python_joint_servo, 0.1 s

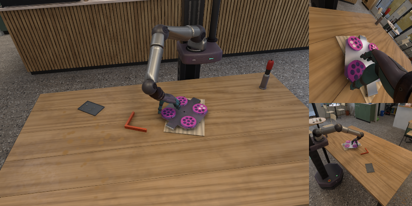R joints 54 74 40 56 -15 89 -134, 498 -264 58, -3 1 -100, -34 94 1, 96, tips 15 -10 124, 21 101 126, 4 103 125, -13 104 122, -28 102 103. Torso joints 670. Base. Camera 1454 -401 877, -78 5 -62, 10 99 -4
arm.servo_j([0.941, 1.286, 0.693, 0.973, -0.260, 1.562, -2.343])
arm.gripper.move(0.096)
arm.move_thumb(0.015, -0.010, 0.124)
arm.move_index(0.021, 0.101, 0.126)
arm.move_middle(0.004, 0.103, 0.125)
arm.move_ring(-0.013, 0.104, 0.122)
arm.move_little(-0.028, 0.102, 0.103)
torso.move(0.670)
base.move(0.000, 0.000, 0.000)

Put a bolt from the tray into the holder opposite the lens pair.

arm.servo_j([0.946, 1.252, 0.702, 0.982, -0.249, 1.587, -2.333])
arm.move_index(0.021, 0.103, 0.126)
arm.move_middle(0.004, 0.104, 0.125)
arm.move_little(-0.028, 0.103, 0.104)
